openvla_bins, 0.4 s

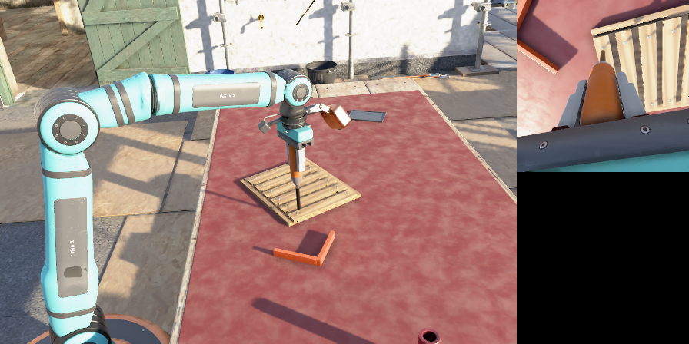R 106 -22 1333, 9 87 48, -48 -38 79, 35. Base. Camera 832, -8 -87 -49

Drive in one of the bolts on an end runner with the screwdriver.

124 135 131 128 128 128 57 128 128 128
